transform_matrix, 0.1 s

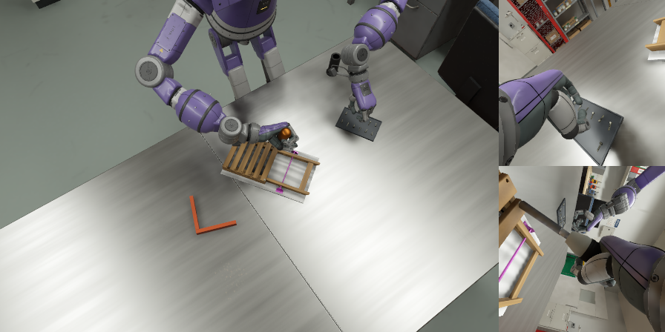R 516 -194 142, 90 28 -35, -25 96 12, 0, tips 35 63 103, 20 36 70, 6 35 69, -9 32 64. L 486 99 57, 5 -4 -100, -99 10 -5, 4, tips 18 -33 106, 18 -61 108, 6 -44 74, -10 -40 66. Base. Camera 899 -590 1100, -39 22 -89, 55 84 -3
right matrix: -0.366 -0.252 0.896 0.516 0.017 0.961 0.277 -0.194 -0.930 0.117 -0.347 0.142; gripper: 0.000; thumb: 0.035 0.063 0.103; index: 0.020 0.036 0.070; middle: 0.006 0.035 0.069; ring: -0.009 0.032 0.064
left matrix: -0.106 -0.993 0.051 0.486 -0.994 0.104 -0.036 0.099 0.031 -0.055 -0.998 0.057; gripper: 0.004; thumb: 0.018 -0.033 0.106; index: 0.018 -0.061 0.108; middle: 0.006 -0.044 0.074; ring: -0.010 -0.040 0.066
base: 0.000 0.000 0.000

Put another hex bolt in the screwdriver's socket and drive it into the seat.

right matrix: -0.414 -0.237 0.879 0.520 0.032 0.961 0.274 -0.196 -0.910 0.141 -0.390 0.147; thumb: 0.034 0.065 0.102; index: 0.021 0.046 0.055; middle: 0.006 0.045 0.056; ring: -0.010 0.044 0.053
left matrix: -0.117 -0.992 0.056 0.493 -0.992 0.115 -0.044 0.111 0.037 -0.061 -0.997 0.037; index: 0.018 -0.061 0.107; ring: -0.010 -0.041 0.065
